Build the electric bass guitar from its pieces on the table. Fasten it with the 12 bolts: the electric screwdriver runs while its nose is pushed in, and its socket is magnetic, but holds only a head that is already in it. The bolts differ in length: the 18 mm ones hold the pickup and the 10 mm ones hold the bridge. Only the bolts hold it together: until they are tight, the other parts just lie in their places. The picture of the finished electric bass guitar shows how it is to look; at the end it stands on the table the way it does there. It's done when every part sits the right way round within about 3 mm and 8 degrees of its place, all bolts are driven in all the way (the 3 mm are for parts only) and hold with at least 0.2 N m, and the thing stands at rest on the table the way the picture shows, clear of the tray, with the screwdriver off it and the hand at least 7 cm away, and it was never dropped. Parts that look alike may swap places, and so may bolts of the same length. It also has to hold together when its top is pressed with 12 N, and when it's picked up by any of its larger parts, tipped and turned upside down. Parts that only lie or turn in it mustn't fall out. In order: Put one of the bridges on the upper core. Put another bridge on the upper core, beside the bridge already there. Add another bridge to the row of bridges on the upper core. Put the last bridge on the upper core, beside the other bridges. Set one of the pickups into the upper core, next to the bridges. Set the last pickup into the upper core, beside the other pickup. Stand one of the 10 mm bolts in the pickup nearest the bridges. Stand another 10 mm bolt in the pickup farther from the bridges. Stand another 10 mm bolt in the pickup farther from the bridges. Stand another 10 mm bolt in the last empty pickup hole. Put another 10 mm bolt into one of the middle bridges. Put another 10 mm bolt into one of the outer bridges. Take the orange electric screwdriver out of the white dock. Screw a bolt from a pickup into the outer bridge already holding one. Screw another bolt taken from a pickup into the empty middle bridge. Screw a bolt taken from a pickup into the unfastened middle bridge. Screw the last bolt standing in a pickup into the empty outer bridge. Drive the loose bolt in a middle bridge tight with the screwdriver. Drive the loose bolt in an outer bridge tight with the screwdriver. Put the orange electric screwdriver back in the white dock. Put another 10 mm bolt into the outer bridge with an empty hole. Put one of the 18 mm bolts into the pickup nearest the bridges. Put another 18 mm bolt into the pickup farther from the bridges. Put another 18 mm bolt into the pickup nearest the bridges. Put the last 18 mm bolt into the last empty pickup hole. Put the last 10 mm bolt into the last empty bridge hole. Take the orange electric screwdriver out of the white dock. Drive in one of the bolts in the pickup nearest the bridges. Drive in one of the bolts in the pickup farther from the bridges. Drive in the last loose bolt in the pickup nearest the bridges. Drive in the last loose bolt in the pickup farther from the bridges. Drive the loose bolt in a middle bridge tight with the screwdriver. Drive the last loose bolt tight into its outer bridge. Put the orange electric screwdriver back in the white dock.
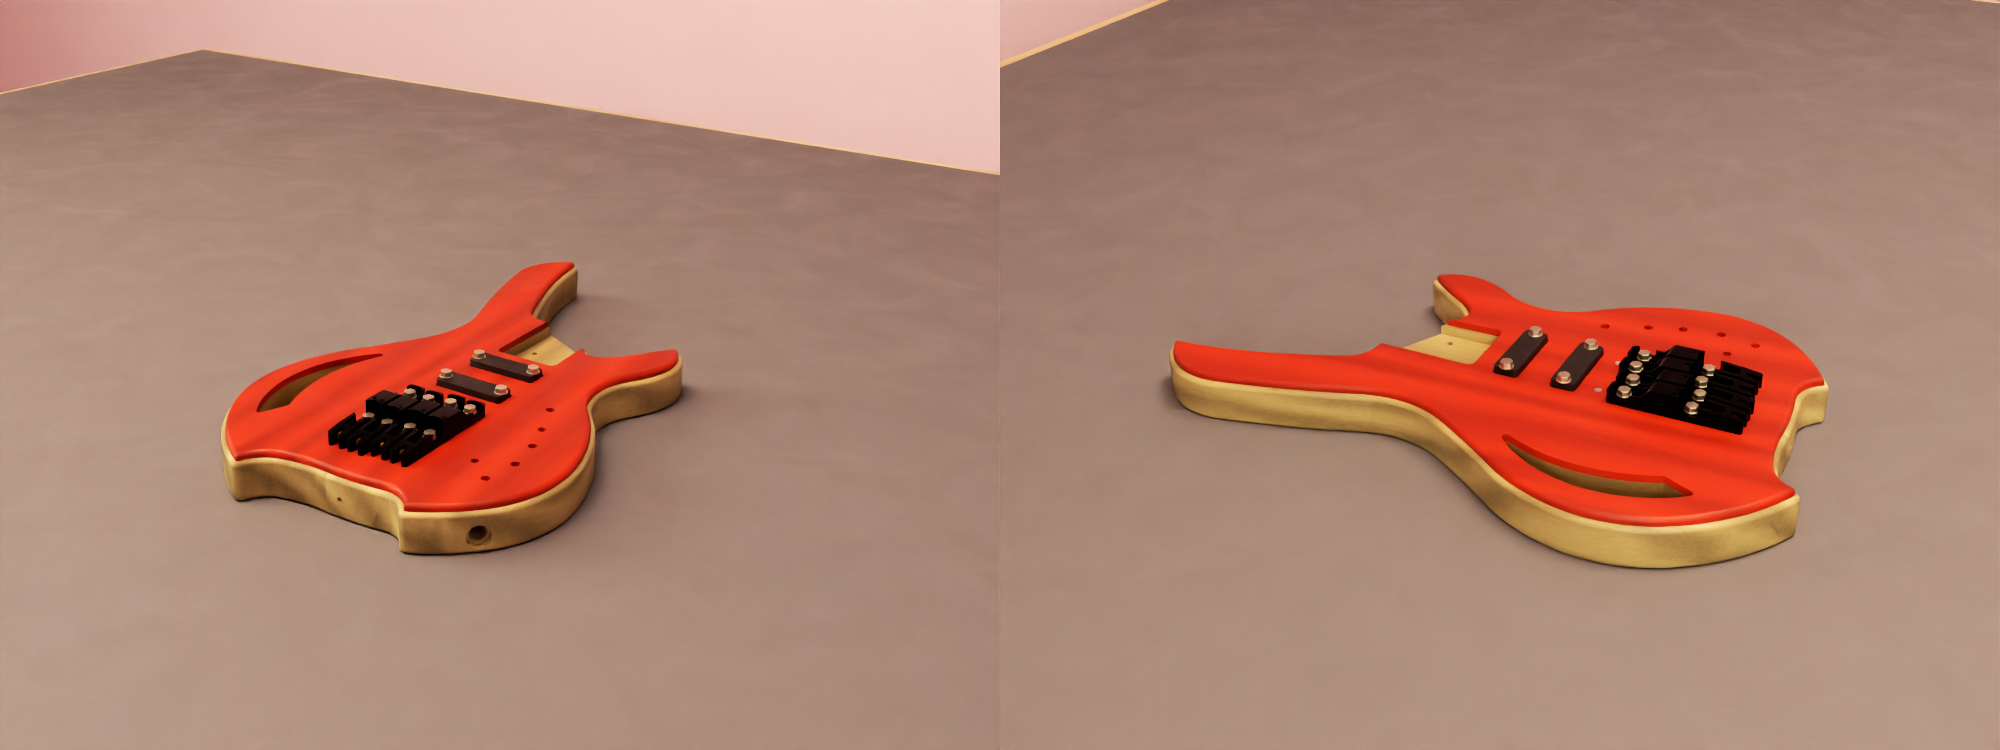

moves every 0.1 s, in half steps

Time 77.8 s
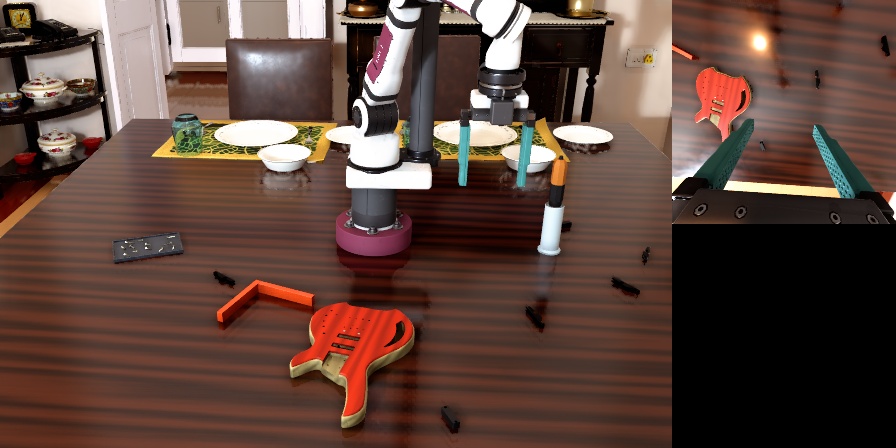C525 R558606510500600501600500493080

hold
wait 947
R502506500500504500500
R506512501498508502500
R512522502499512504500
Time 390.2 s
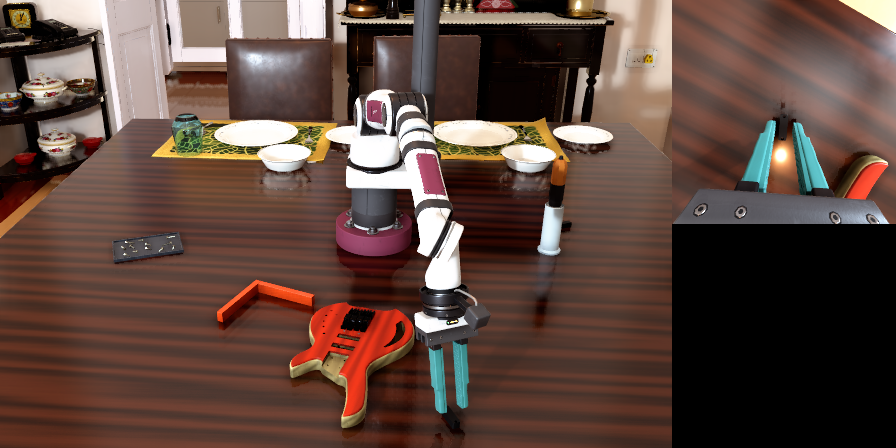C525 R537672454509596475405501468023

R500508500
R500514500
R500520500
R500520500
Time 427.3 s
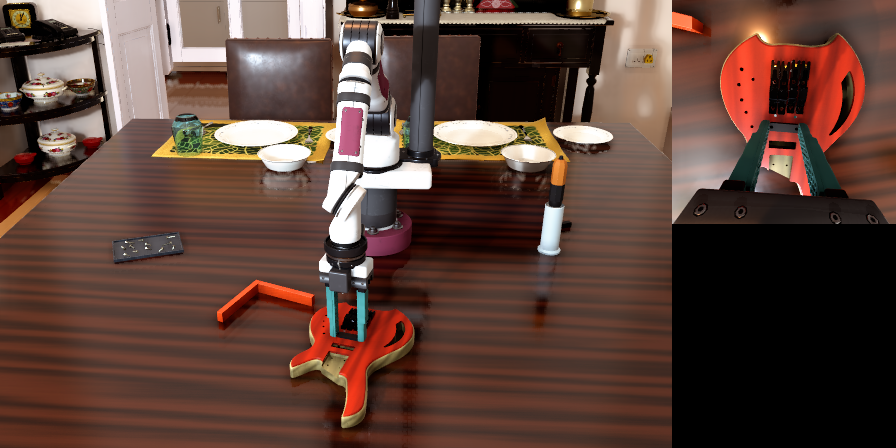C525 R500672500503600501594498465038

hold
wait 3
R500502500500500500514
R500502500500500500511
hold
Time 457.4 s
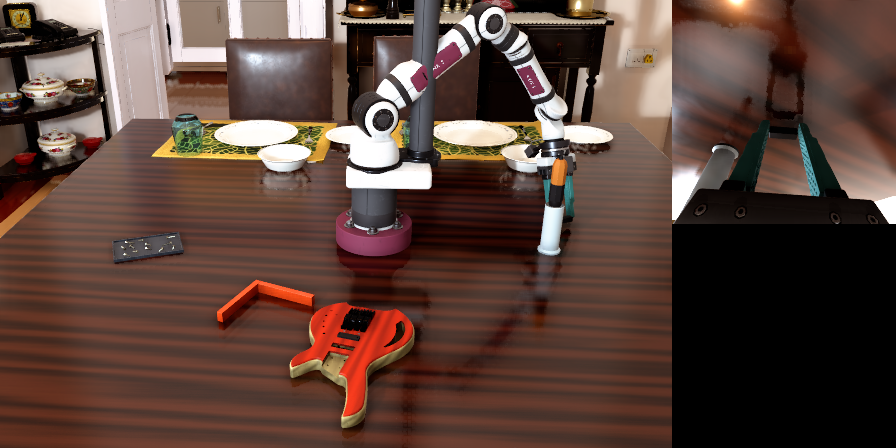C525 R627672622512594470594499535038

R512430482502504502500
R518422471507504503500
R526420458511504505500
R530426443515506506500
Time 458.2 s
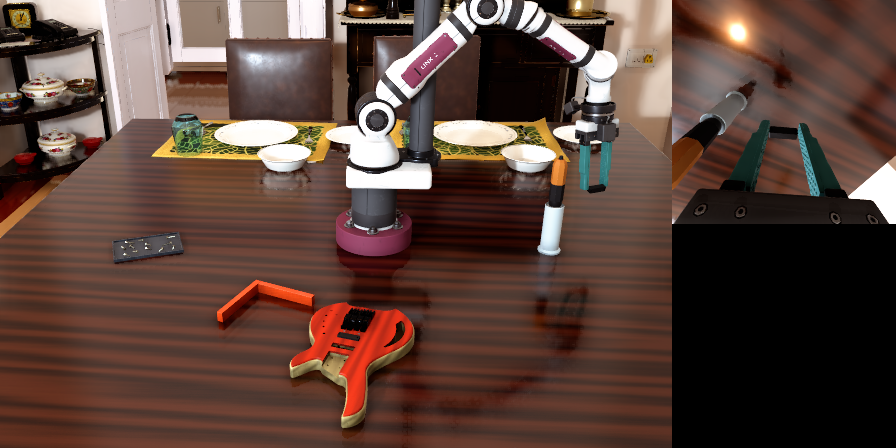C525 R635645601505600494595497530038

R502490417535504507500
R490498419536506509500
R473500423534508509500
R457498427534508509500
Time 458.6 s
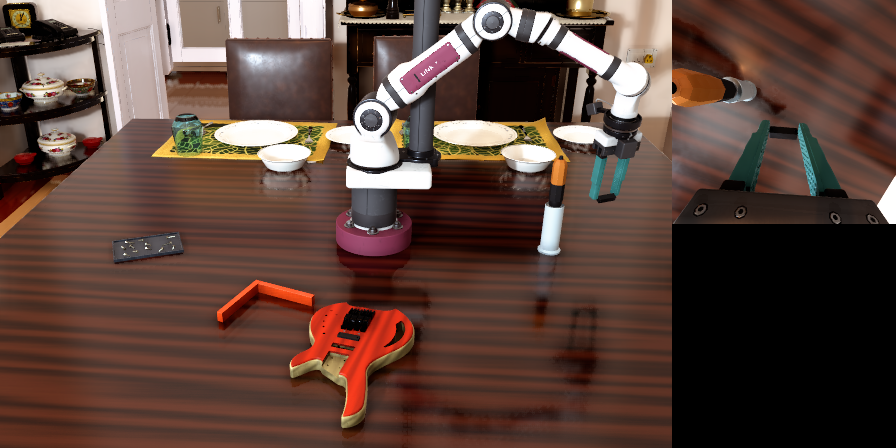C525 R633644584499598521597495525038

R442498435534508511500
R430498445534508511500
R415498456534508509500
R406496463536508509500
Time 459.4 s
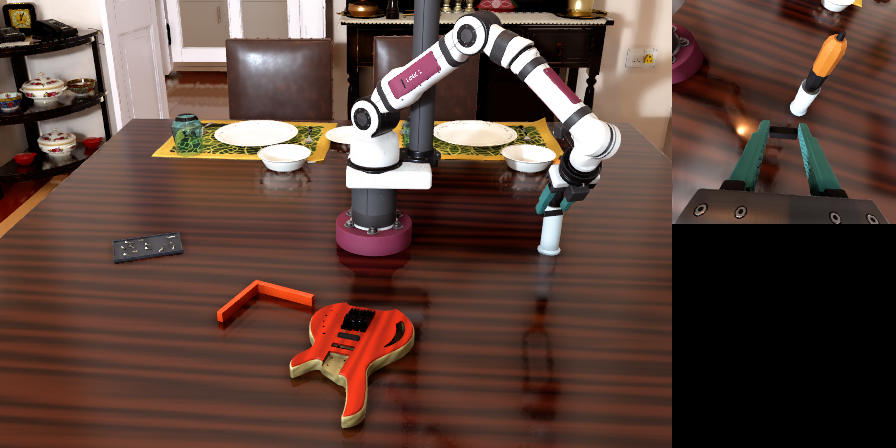C525 R599642566497574567599495510038

R405500459534508509500
R409508454534508509500
R412518452533508507500
R415530454533508507500
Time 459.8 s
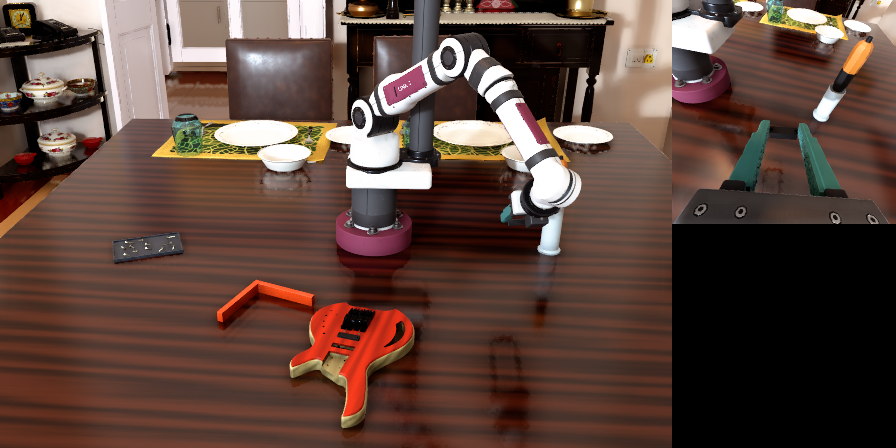C525 R580643556500555583600497502038

R420544461529508506500
R427556470525506505500
R439570480519504505500
R450576491515502504500
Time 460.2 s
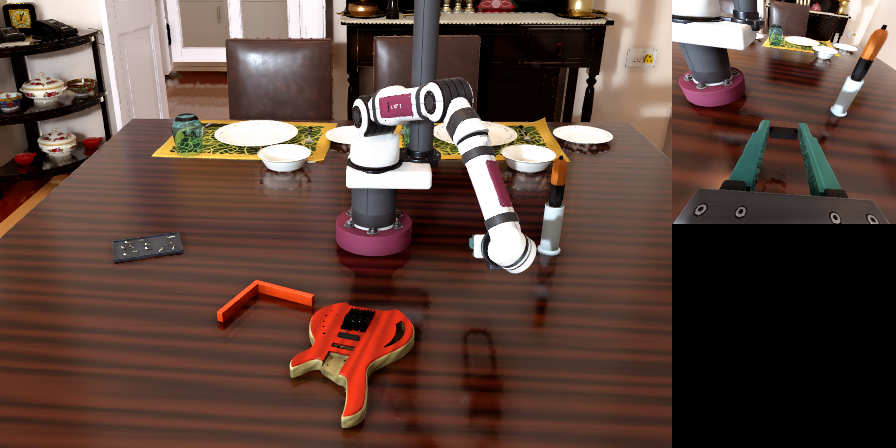C525 R565654550504538592600500495038

R465574497508502503500
R476568499504500501500
R486558500
R492548499500500502500
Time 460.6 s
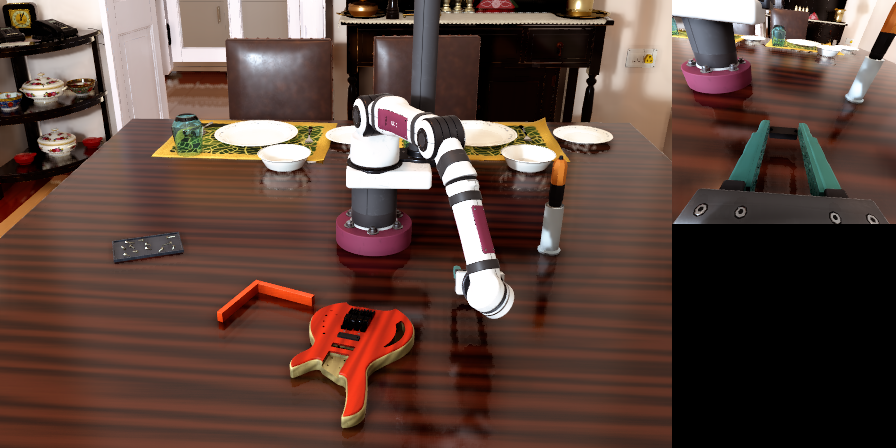C525 R560668549505533594600501495038

R498536498
R498524500
R500514500
R500508500
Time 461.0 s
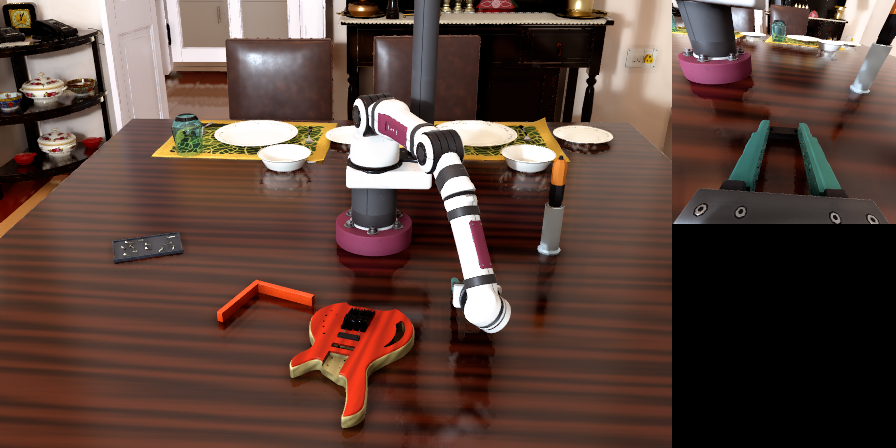C525 R559673549505533594600502494038

R500506498
hold
R500502500
hold
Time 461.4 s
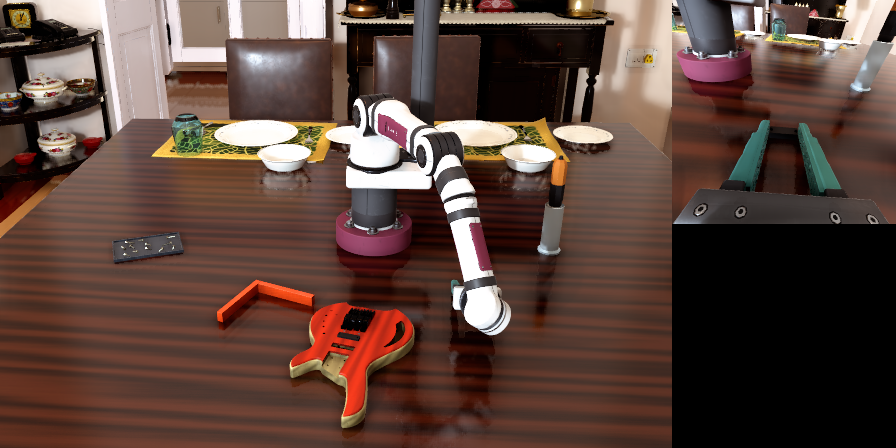C525 R559674549505533594600502494038

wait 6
R500500500500500500514
R500500500500500500511
hold
hold
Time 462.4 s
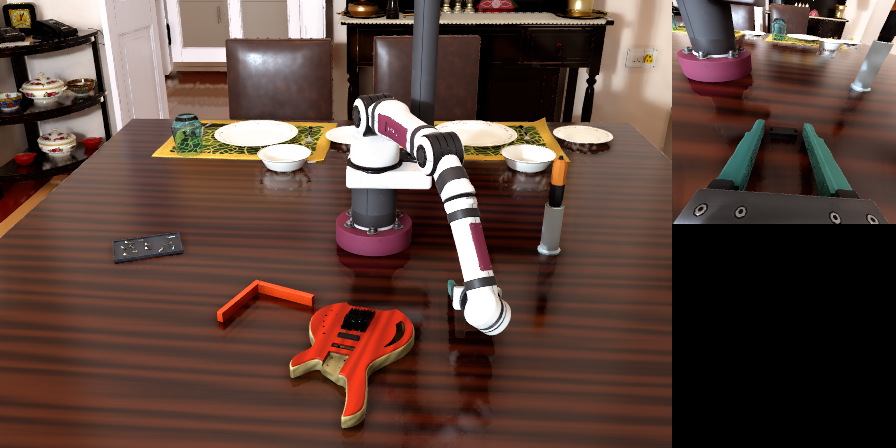C525 R559674549505533594600502494050

hold
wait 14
R500500500494500499500
R500500500488500500500
R500498500480500501500
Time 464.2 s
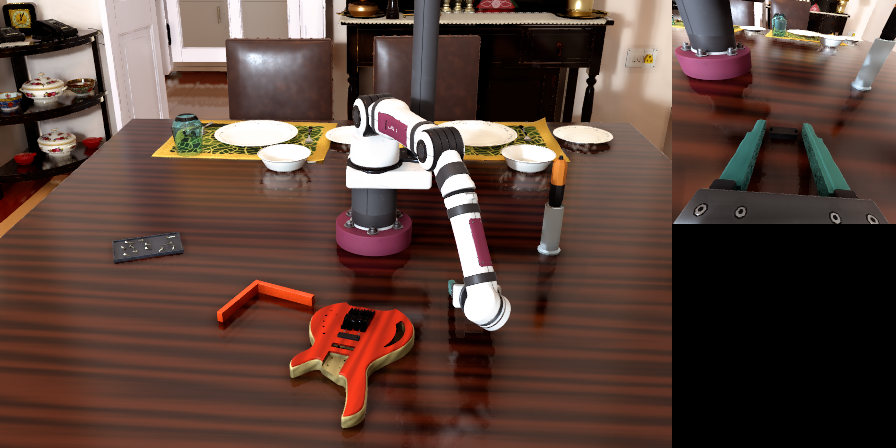C525 R559674549505536593600501494049

R500498498472500502500
R502498498468500503500
R502498498464500501500
R500496500464500501500
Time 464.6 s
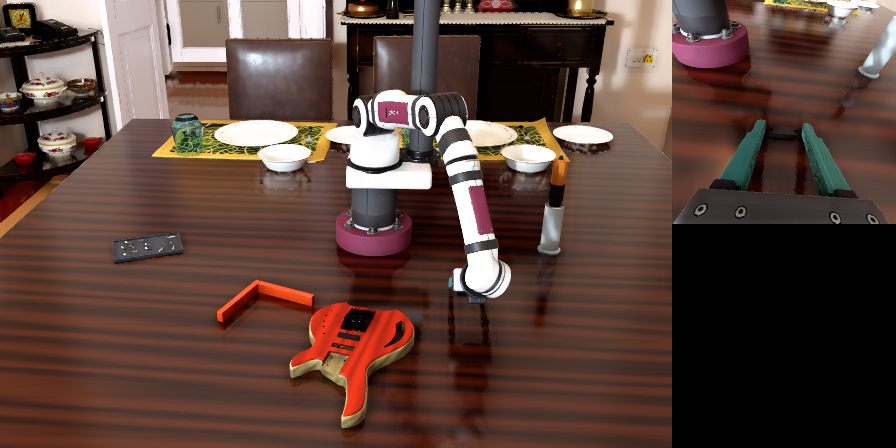C525 R559674549505554584600501494049

R500496500464500501500
R500498498464500503500
R499500496464500503500
R500500498464498501500
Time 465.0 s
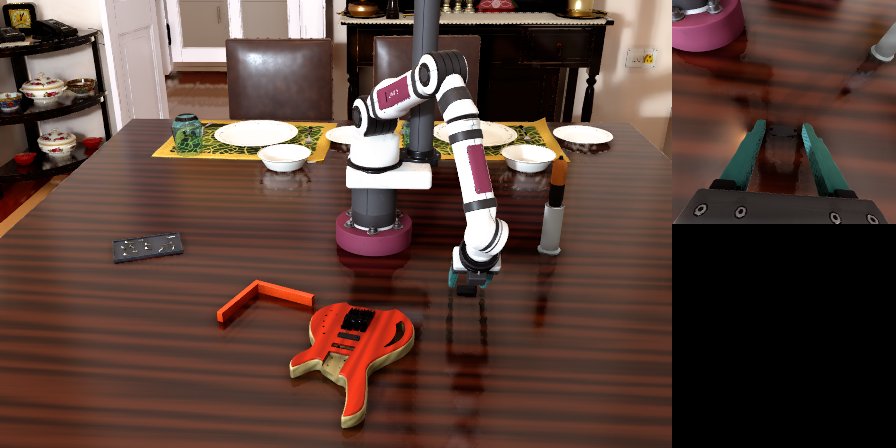C525 R559674548504576565600501493049

R500500498464498501500
R500498498464500503500
R500500498464500503500
R500500500464500501500
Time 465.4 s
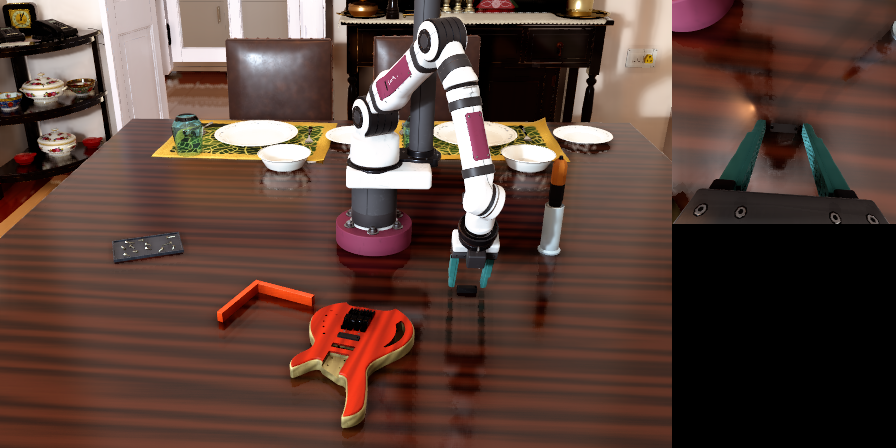C525 R559674548502591542600501493049

R500502500464498501500
R500502498466498503500
R500502498466500503500
R500500500470500502500
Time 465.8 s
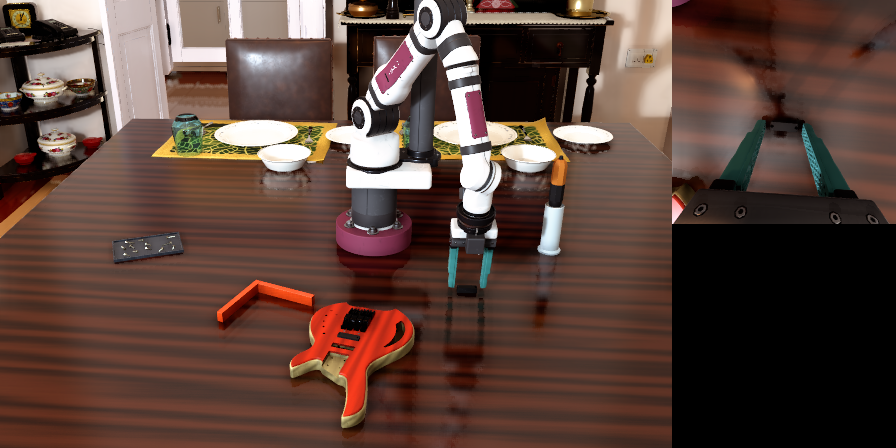C525 R559674547501598518600500494049

R500500500474500502500
R500500500480500501500
R500502500486500500500
R500502500492500499500
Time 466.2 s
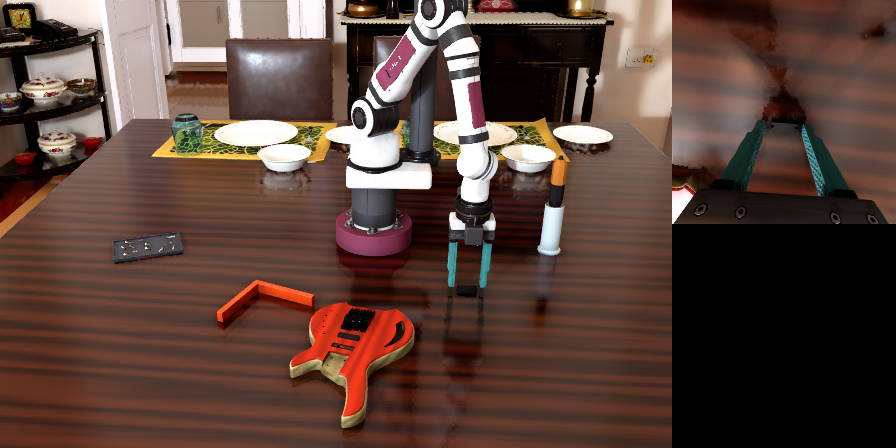C525 R559674547500600503600500494049

R500500500
hold
hold
hold
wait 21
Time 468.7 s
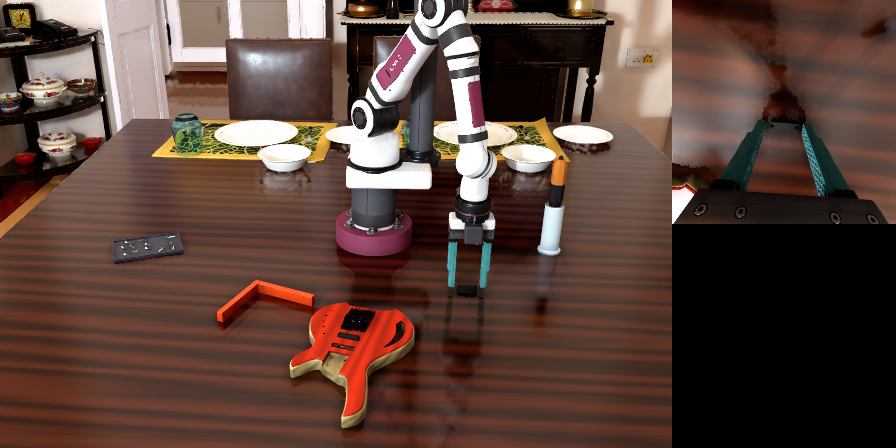C525 R559674547500600501600500494049

R500504498
R502508498
R502508498
R500504500500498500484
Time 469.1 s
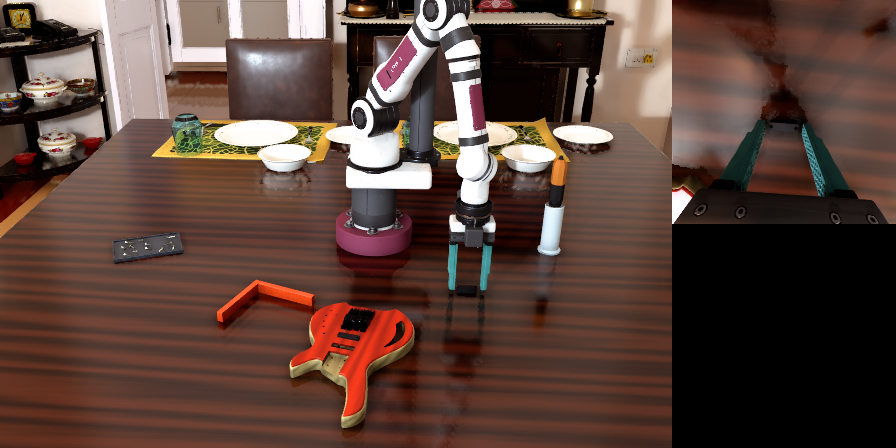C525 R559676547500600501600500494049

R500502500
hold
R500500500500500500491
hold
hold
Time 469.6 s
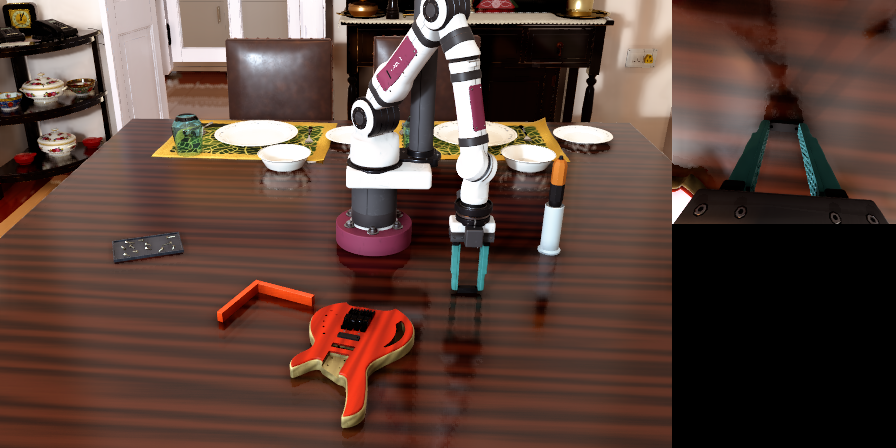C525 R559676547500600501600500495038

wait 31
R500492500
R500482500
R495466497500502500500
R490454489
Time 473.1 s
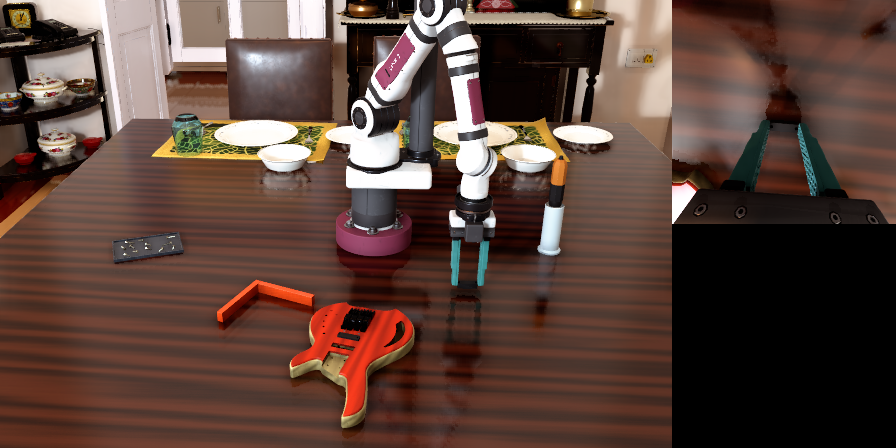C525 R559672547501600501600500494038

R478446475498504500500
R462444461498506502500
R442454448500510502500
R428468437500510502500
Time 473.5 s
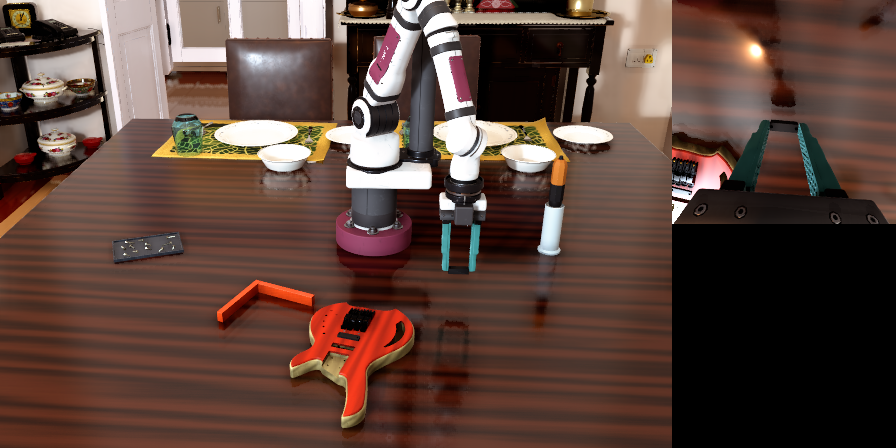C525 R551661539501600501599499490038

R423484430499512504500
R423494426499512504500
R423500426499512504500
R421500428499510504500
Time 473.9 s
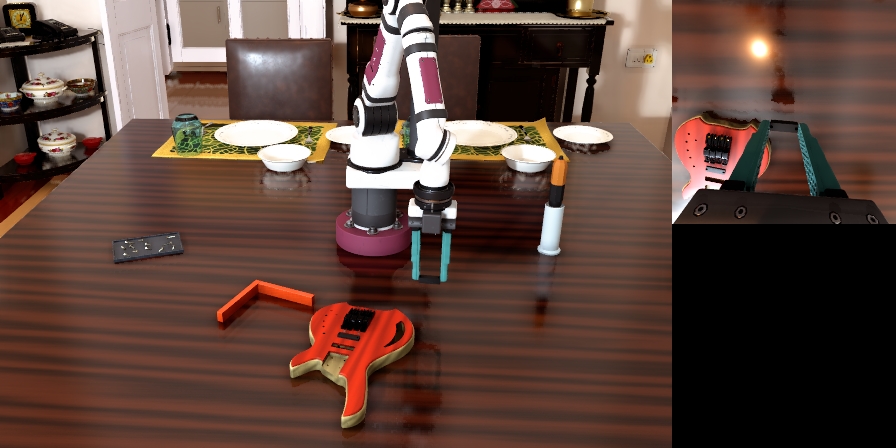C525 R536659525501600502598499481038

R419500429499510504500
R419500429498510502500
R421500430498512502500
R422502432498512502500
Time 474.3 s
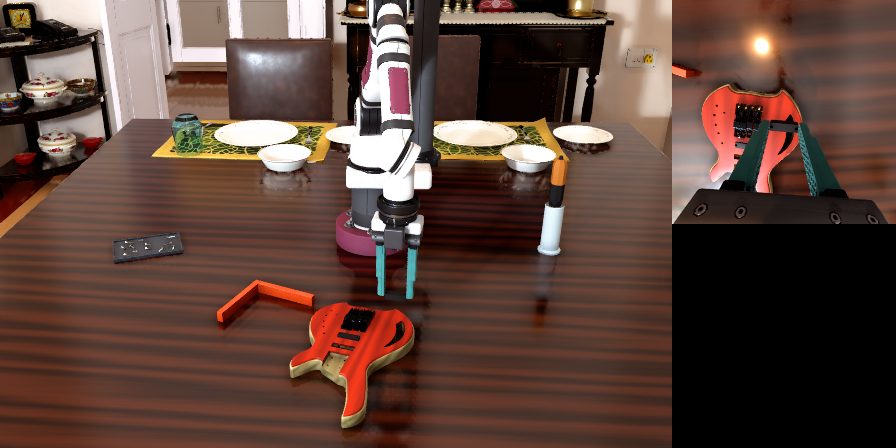C525 R519659511501600502597500474038

R426506436498510502500
R431510439498508500500
R440514446498508500500
R447518455
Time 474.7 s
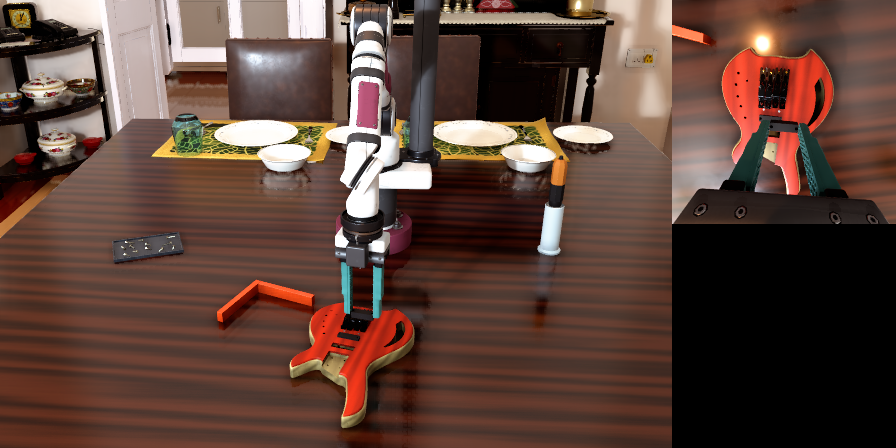C525 R505660498501600502595499468038

R459520465498504502500
R470522474498504502500
R481522482
R491518491498502500500
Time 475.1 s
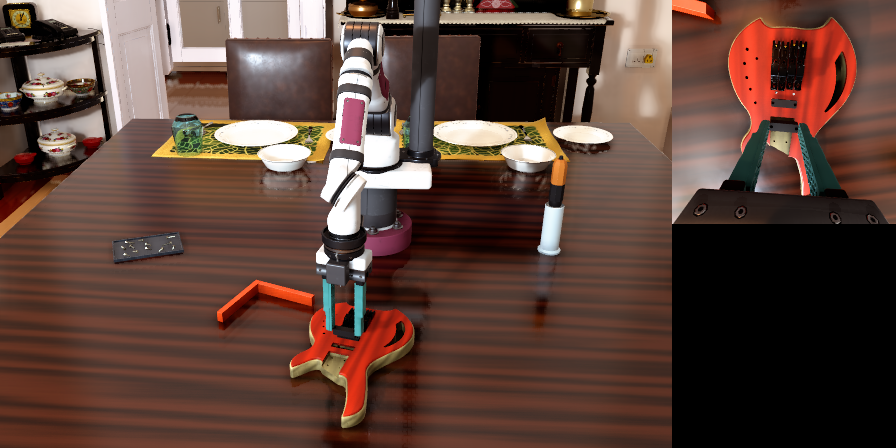C525 R498665493501600502594500465038

R495510497
hold
hold
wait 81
R500502500
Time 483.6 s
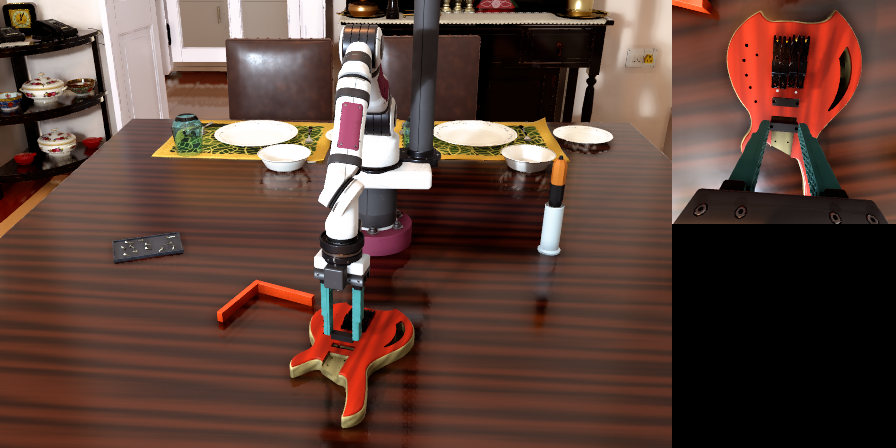C525 R498666492501600501594500465038

R500506500
R500510500
R500512500
R500512500
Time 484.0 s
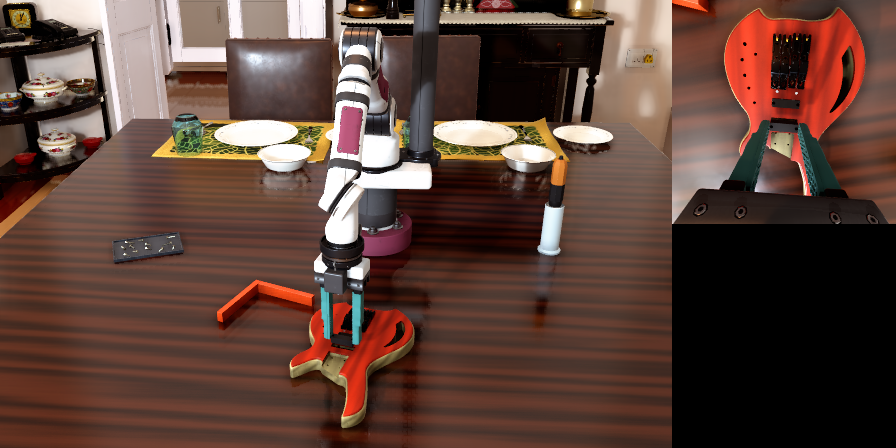C525 R498668492501600501594500465038

R500508500
R500504500502500500500
hold
hold
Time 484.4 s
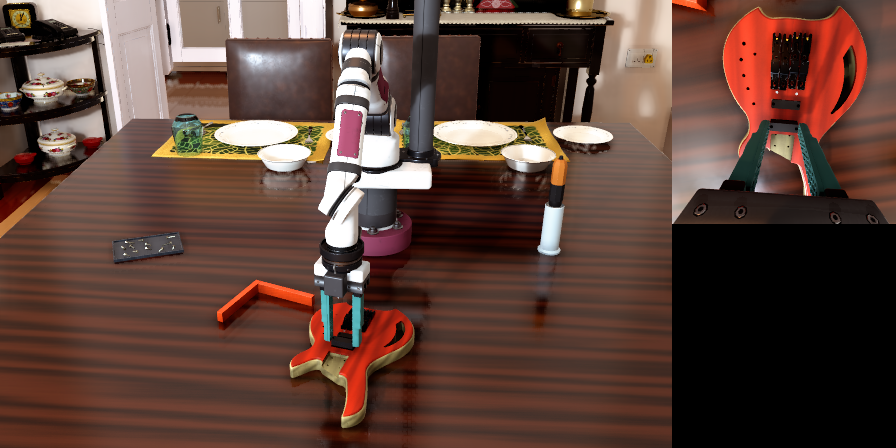C525 R498669493501600502594500465038

R500500500
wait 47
R500502500
R500506500500498500500
R500508500
hold
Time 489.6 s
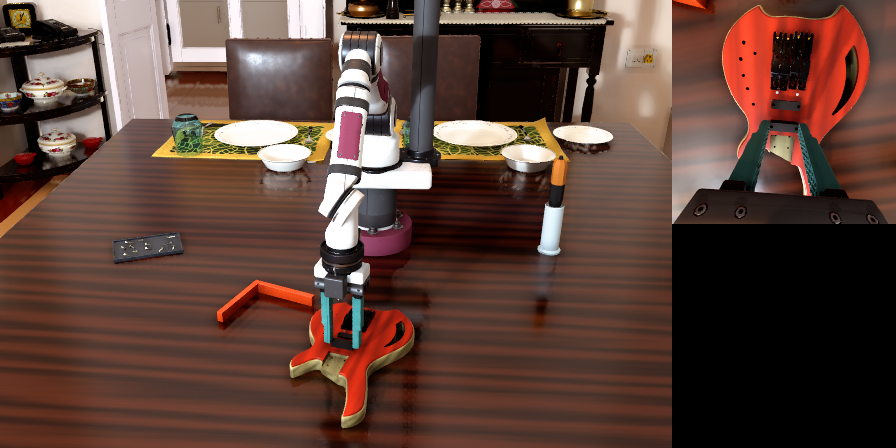C525 R498670493501600502594500466038

hold
R500500500502500500500
hold
hold
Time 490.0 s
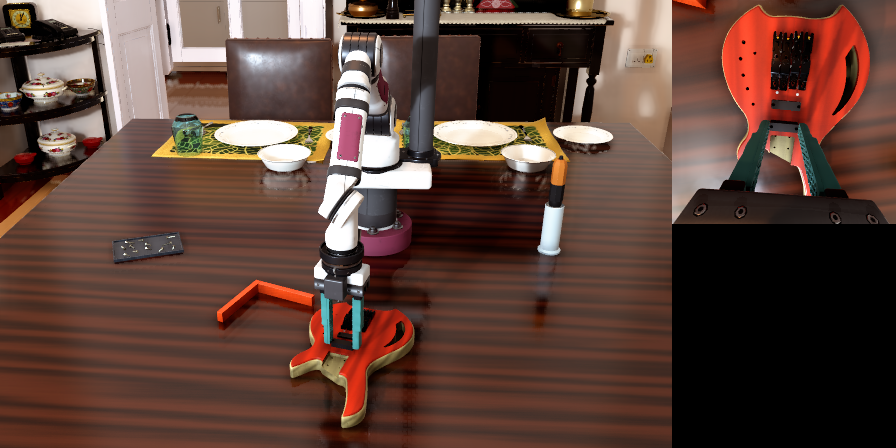C525 R498670492501600503594500466038

hold
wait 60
R500504500
R500508500
R500508500
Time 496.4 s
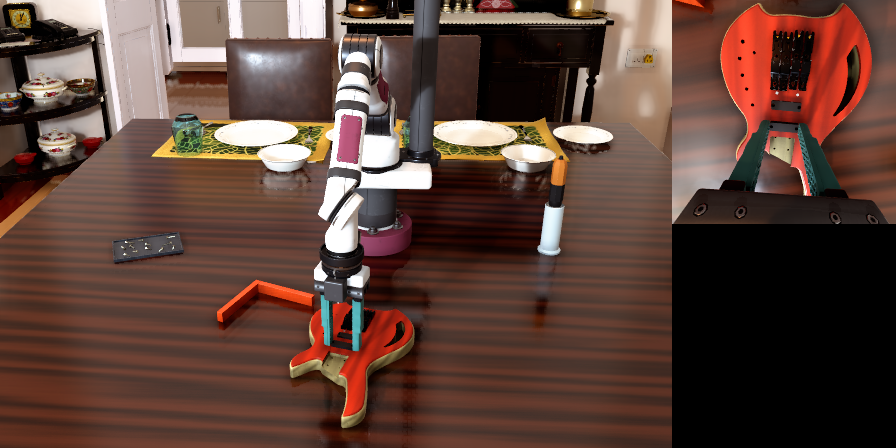C525 R498671493501600503594500466038

hold
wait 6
R500500500500500500514
R500500500500500500511
hold
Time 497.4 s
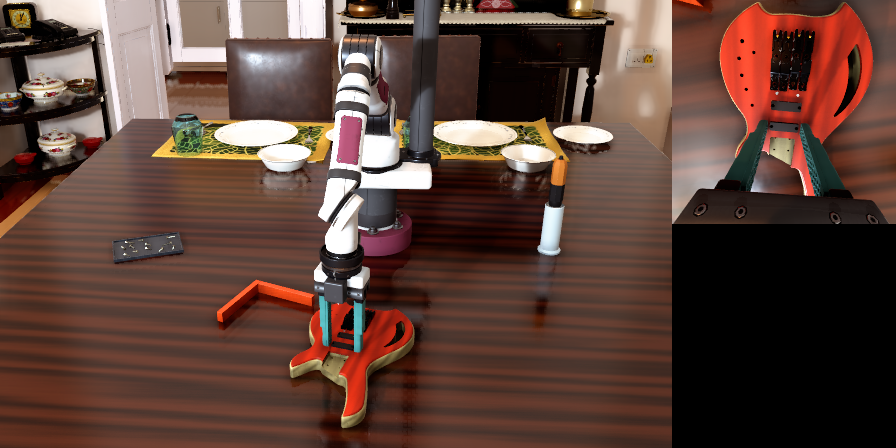C525 R498672493501600503594500466051

hold
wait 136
R500498500
R500490500
R497482505
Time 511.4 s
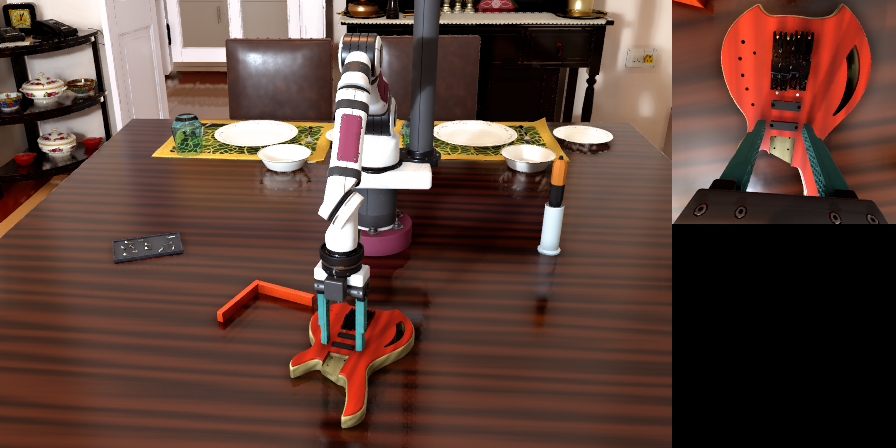C525 R498670493501600503594500466049

R482476513500506500500
R463476523500516498475
R445478538502524498500
R430482550502530498500
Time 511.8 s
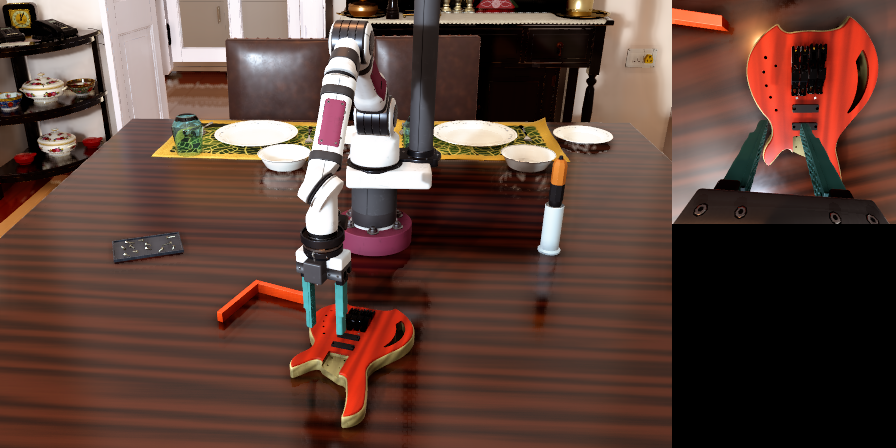C525 R489665499503600503589499454037

R422488560502532498500
R419492566502534498500
R417494568502536500500
R417496566502536500500
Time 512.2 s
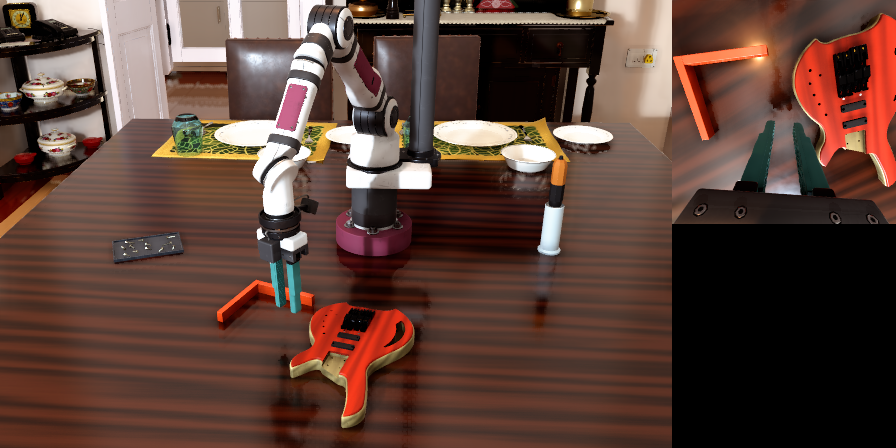C525 R474664511505600502577497436024

R415500567502536500500
R413502567502536500500
R415502567502536500500
R415500567502536500500
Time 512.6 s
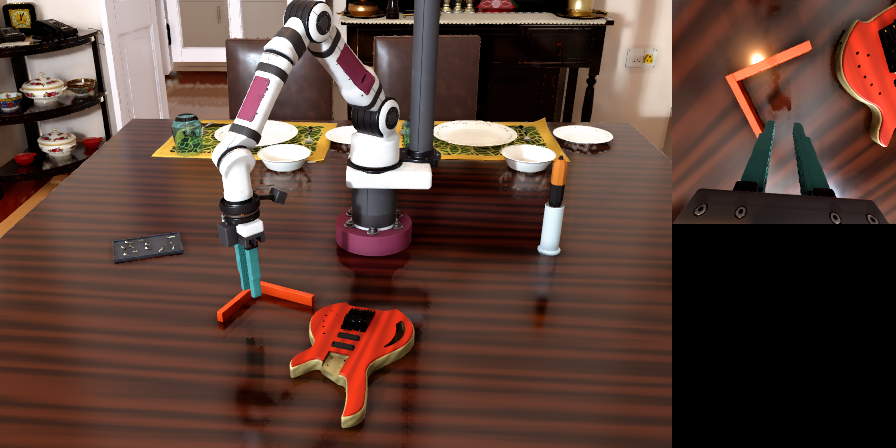C525 R456664524507600500558496419024

R415500569500536502500
R417500568500536502500
R417500570500536502500
R417500570500536502500
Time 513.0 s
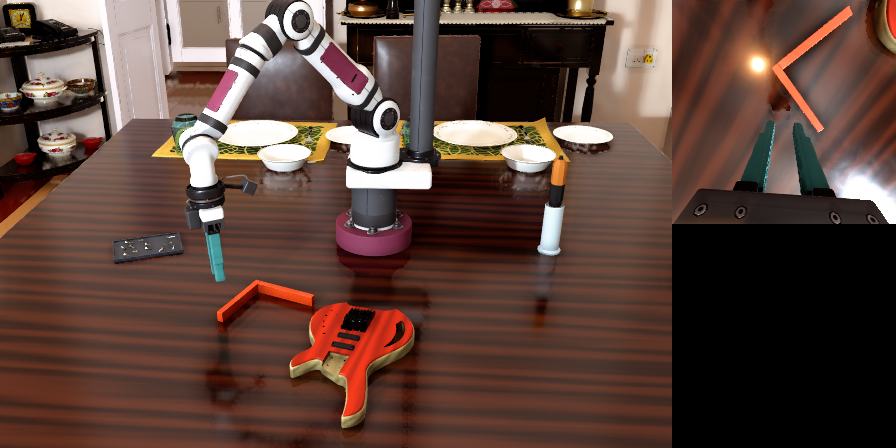C525 R437664541507600497532495405024

R417500570500536502500
R419500570498538502500
R419502570498536502500
R417502572499536504500
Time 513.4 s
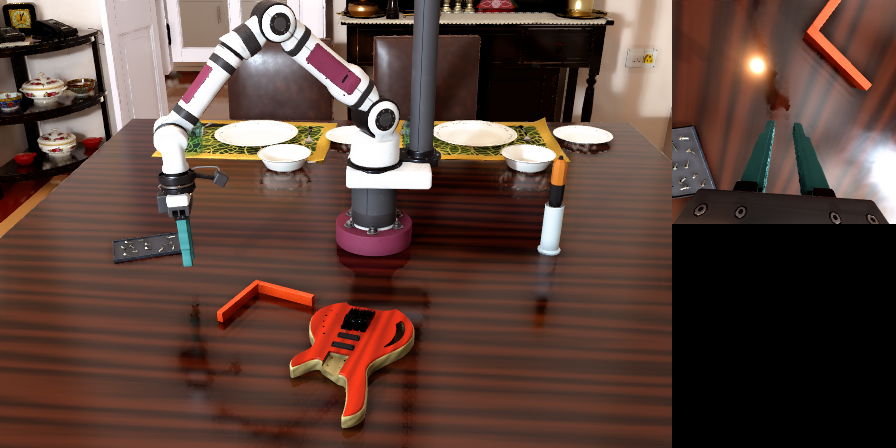C525 R420664556506600494506493400024

R418502574499536504500
R418502574499538504500
R419502572497536505500
R421500572497536505500
